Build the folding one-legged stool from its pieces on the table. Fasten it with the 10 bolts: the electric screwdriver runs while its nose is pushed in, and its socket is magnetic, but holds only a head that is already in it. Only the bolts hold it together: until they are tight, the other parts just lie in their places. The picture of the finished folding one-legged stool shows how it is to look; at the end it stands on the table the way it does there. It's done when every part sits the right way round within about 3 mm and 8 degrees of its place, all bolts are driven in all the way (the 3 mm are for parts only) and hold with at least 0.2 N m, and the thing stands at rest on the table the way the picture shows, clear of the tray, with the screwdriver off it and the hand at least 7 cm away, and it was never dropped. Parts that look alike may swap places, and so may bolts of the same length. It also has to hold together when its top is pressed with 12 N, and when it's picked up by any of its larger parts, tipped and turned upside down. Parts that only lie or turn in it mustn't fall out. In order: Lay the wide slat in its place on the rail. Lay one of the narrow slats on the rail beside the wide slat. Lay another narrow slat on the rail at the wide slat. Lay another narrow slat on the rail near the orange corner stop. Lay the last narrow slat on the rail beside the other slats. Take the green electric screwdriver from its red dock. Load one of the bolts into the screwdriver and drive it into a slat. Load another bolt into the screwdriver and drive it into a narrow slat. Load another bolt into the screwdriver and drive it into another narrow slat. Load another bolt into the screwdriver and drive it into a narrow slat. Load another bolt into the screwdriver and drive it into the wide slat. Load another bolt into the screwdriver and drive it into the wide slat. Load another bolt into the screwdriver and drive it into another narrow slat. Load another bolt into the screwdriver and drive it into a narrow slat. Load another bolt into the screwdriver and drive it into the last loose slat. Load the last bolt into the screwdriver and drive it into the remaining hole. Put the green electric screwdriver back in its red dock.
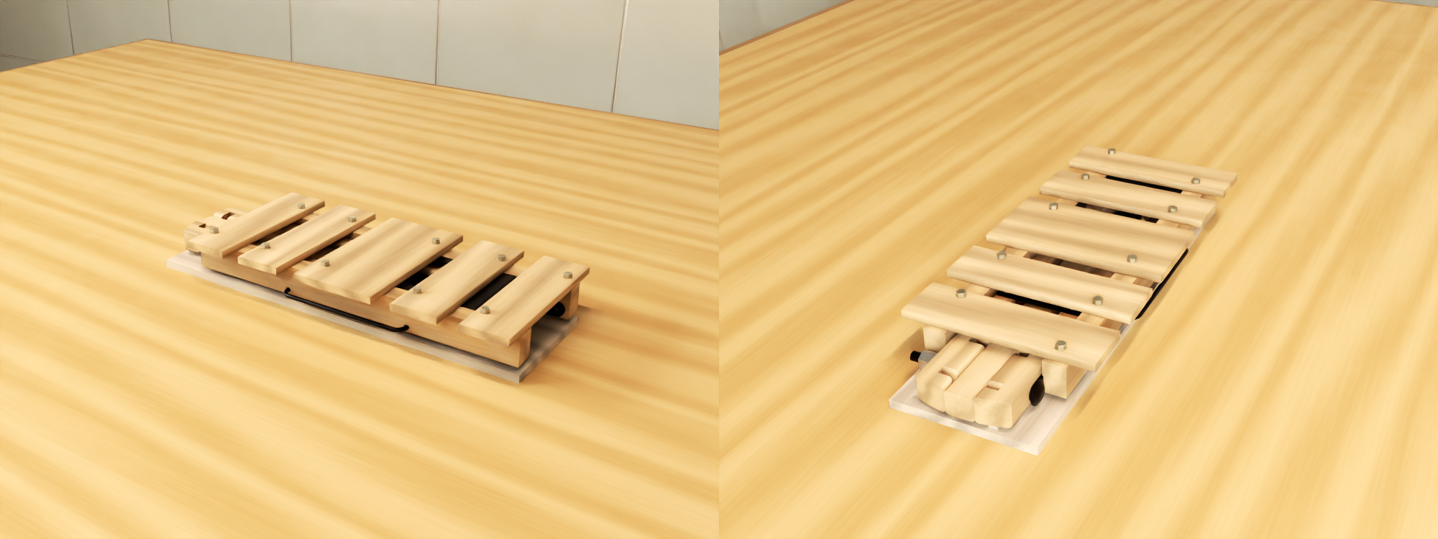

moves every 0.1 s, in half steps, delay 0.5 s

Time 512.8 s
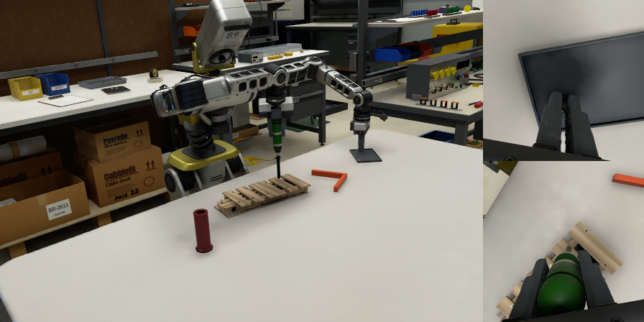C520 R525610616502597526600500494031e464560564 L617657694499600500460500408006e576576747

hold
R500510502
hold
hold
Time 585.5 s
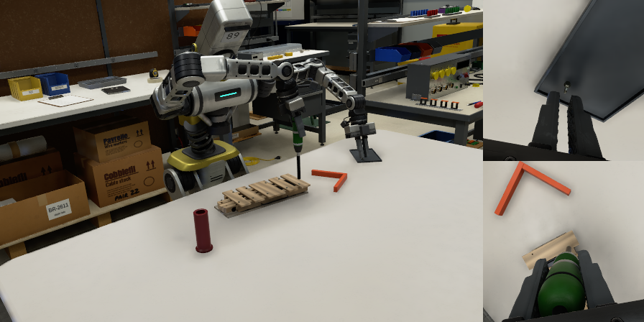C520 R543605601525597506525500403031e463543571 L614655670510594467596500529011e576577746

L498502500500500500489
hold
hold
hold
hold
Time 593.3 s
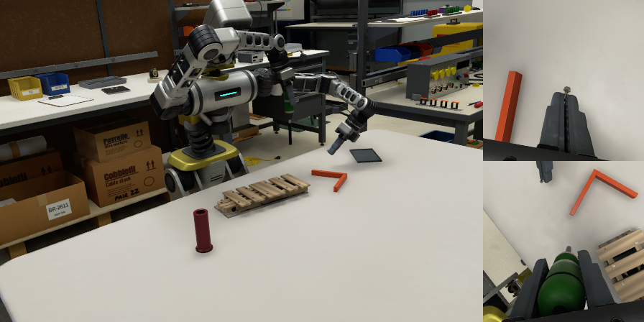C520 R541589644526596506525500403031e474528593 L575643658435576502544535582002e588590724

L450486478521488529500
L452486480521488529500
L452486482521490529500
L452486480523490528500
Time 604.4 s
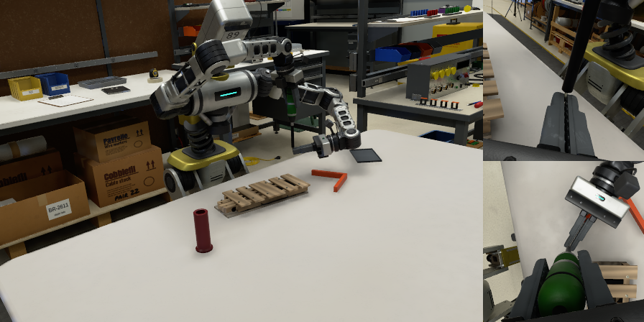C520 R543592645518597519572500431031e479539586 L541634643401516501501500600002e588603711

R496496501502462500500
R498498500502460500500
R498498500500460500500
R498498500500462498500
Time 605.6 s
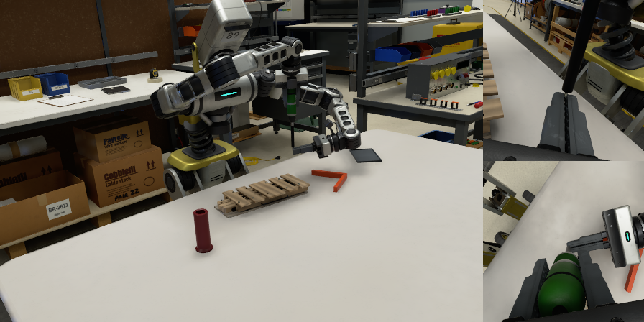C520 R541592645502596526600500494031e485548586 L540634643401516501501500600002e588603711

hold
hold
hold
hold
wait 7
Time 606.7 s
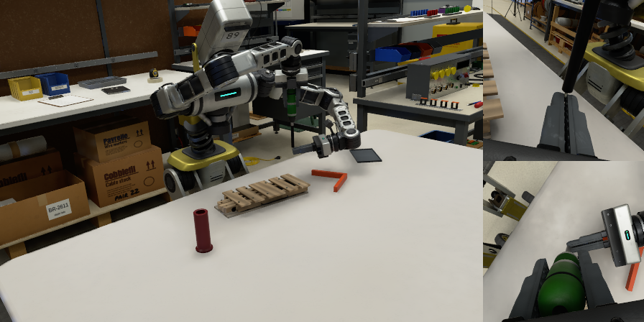C520 R541592646502597526600500494031e485548586 L541634643401516501501500600002e588603711

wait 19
L500500500500500500515
L500500500500500500512
R500498498 L502500500
R499486492 L518500501
R495476483 L541502501
R491492457 L549502500
R488520431 L544504498e504494485
R484538418 L528504497
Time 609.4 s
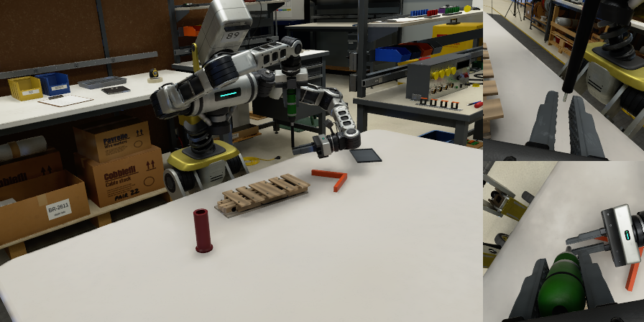C520 R541591645502597526600500495031e485548585 L541634643401516501501500600014e588603711

R484544420
R484546432
R487542445
R490536467
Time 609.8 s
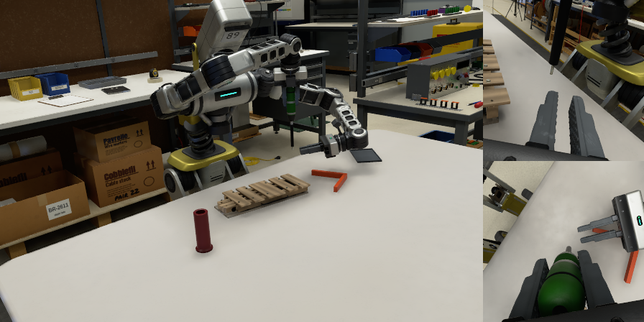C520 R539592634502596526600499494031e481549580 L551634643401516501501500600014e588602709

R495530485
R499520496
hold
R500498500
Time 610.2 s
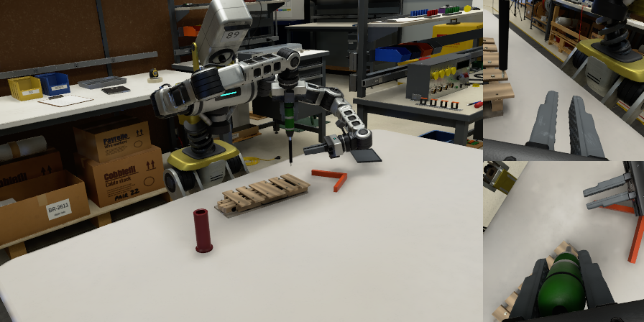C520 R536601622502596526600500494031e473556571 L551634643401516501501500600014e588602709

hold
hold
hold
hold
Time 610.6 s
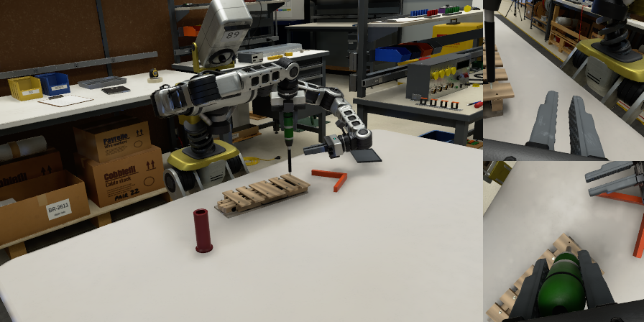C520 R536606620502597526600500495031e472559569 L551635643401516501501500600014e588602709

hold
hold
hold
hold
hold
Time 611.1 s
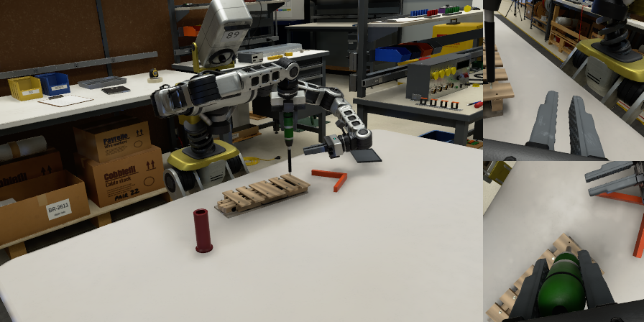C520 R535605620502597526600500494031e472559569 L551635643401516501501500600014e588602709

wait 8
R501500504
R503502508
R504504510
R504502510
R503502506
R503502504
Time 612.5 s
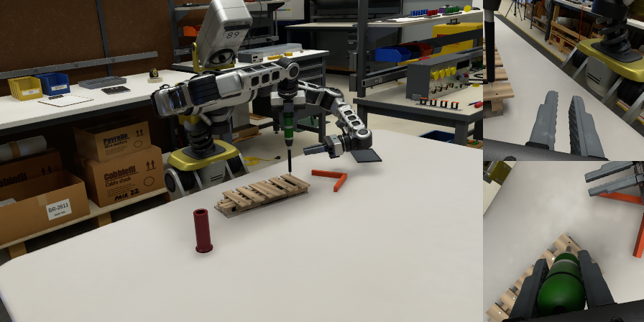C520 R535605620502597526600500494031e473559569 L551635643401516501501500600014e588602709

R500504502
R498504502
R500502500
R504502497
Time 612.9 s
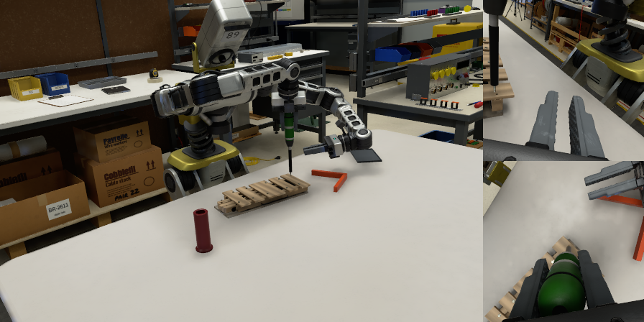C520 R536606622502597526600500494031e474559570 L551635643401516501501500600014e588602709

R504502499
R501502504
R497502505
R494502501
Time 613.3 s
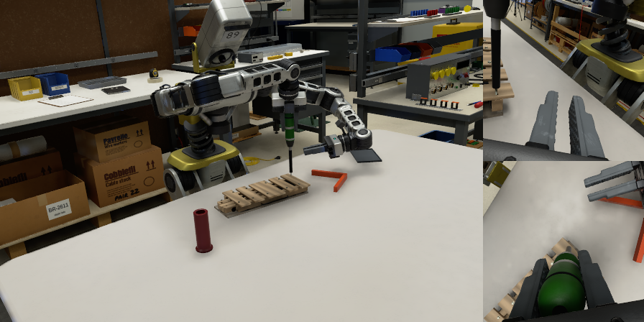C520 R536607622502597526600499494031e474559570 L551634643401516501501500600014e588602709

R495502497
R501502494
R504498497
R503498504
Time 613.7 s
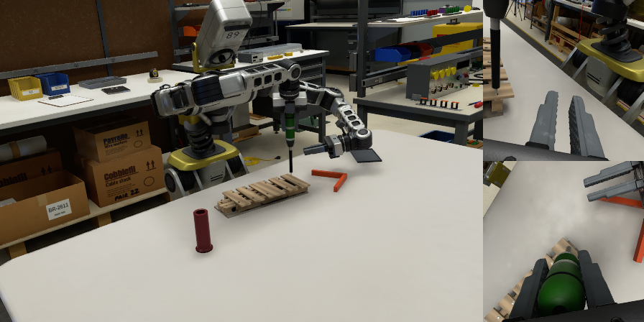C520 R537607623502597526600500494031e474559570 L551635643401516501501500600014e588602709

R501500504
R500502500
hold
hold
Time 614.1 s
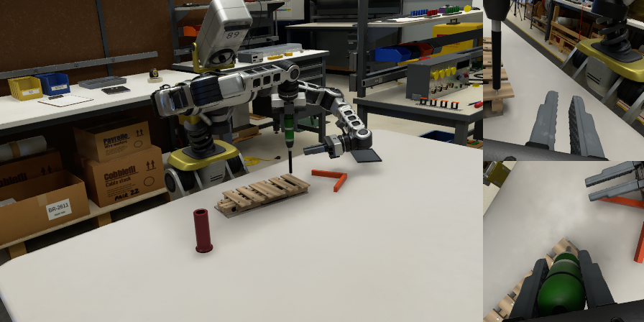C520 R536608622502596527600500495031e474560570 L551635643401516501501500600014e588602709

hold
hold
hold
hold
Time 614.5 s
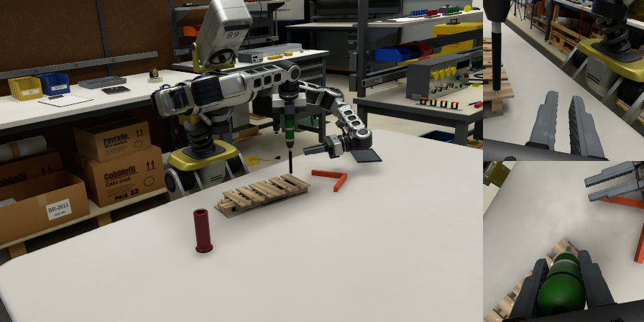C520 R536608622501597526600500495031e474560570 L551634643401516501501500600014e588602709

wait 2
R500502500
R500506500
R500512500
R500514500
R500516500
R500514500
hold
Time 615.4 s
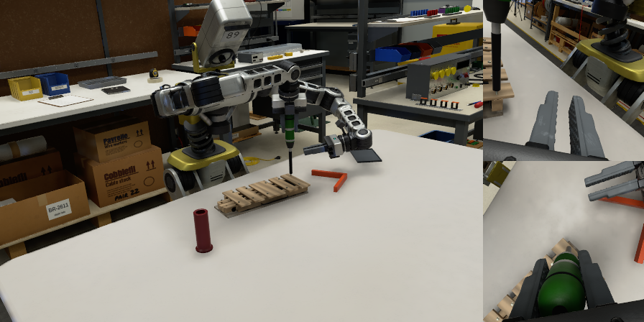C520 R536608622501597526600500495031e474560570 L551635643401516501501500600014e588602709

R500512500
hold
R500512498
hold
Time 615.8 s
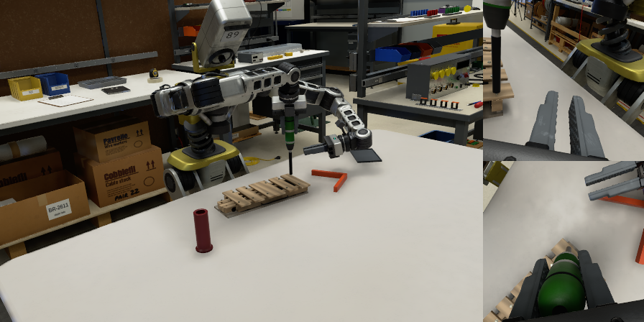C520 R536610622502597526600500494031e474561570 L551634643401516501501500600014e588602709

R500512500
hold
hold
hold
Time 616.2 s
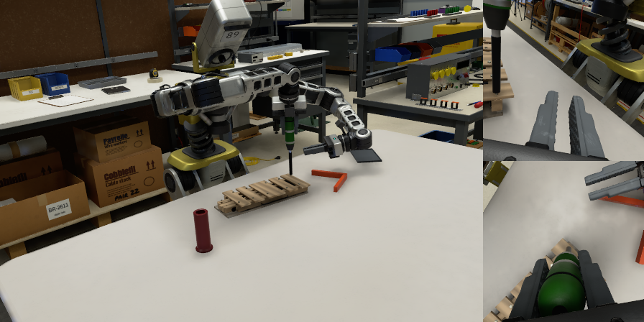C520 R536610622502597526600500494031e474561570 L551635643401516501501500600014e588602709

hold
hold
hold
hold
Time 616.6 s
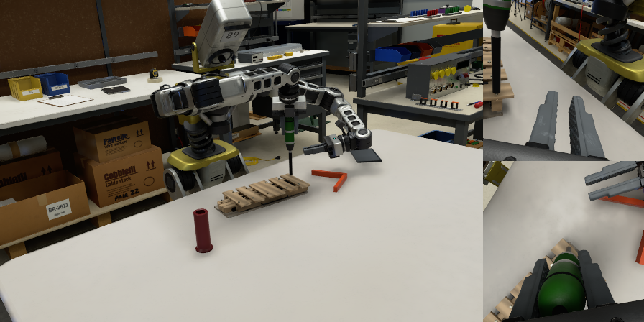C520 R536610622502597526600500494031e474561570 L551634643401516501501500600014e588602709

R500510500
R500512500
hold
hold
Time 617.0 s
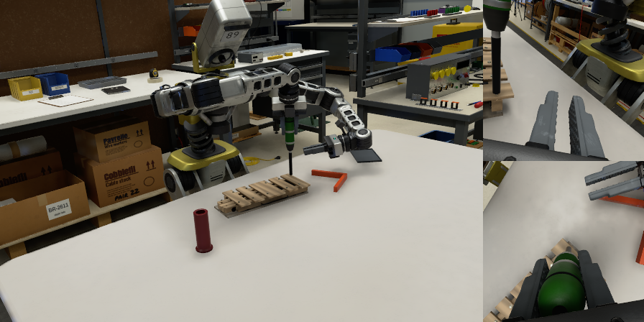C520 R536610622502597526600500494031e474561570 L551634643401516501501500600014e588602709

L502500500
hold
hold
R500512500 L500500500
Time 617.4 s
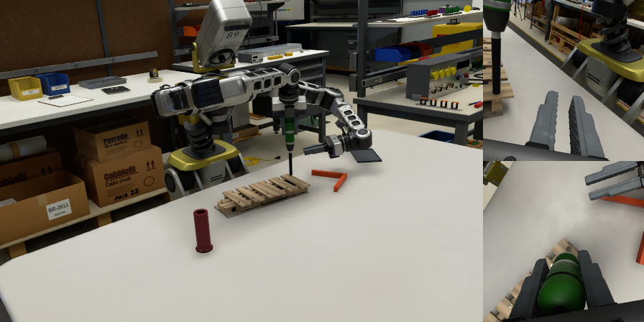C520 R536610622502597526600500494031e474561570 L551634643401516501501500600014e588602709

hold
R500512500
hold
R500512500
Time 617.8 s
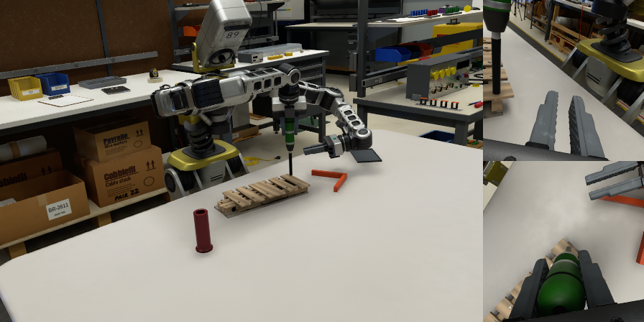C520 R536611622502597526600500494031e474561570 L551634643401516501501500600014e588602709

hold
R500512500
hold
hold
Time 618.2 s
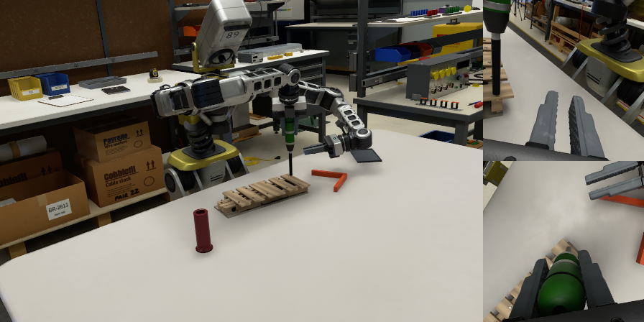C520 R536611622502597526600500494031e474561570 L551634643401516501501500600014e588602709

R500512500
hold
R500512500
hold
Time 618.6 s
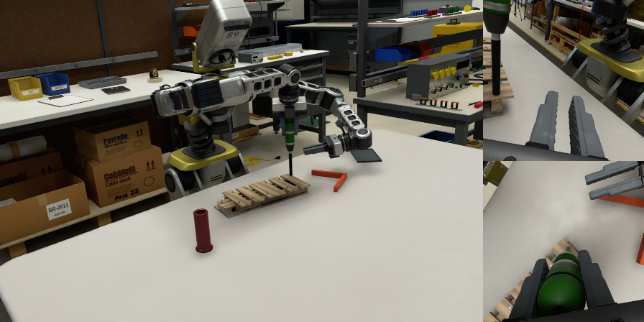C520 R536611622502597526600500494031e474561570 L551634643401516501501500600014e588602709

hold
hold
hold
hold
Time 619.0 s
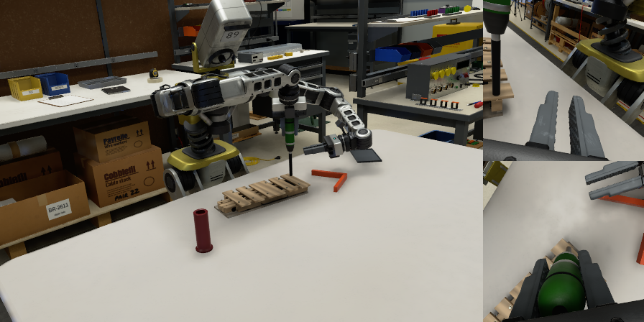C520 R536611622502597526600500494031e474561570 L551634643401516501501500600014e588602709

hold
hold
hold
hold
